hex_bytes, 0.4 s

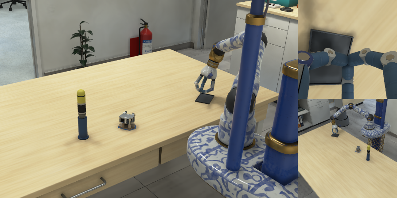R 302 834 1841, -32 94 -13, -76 -17 63, 0, tips 0 -7 132, 6 4 133, -7 5 132. Base. Camera 884, 1 43 90, 100 -3 0

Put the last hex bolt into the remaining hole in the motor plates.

B378FB70085C76D7A0FF7800800800800800800800800800800800800
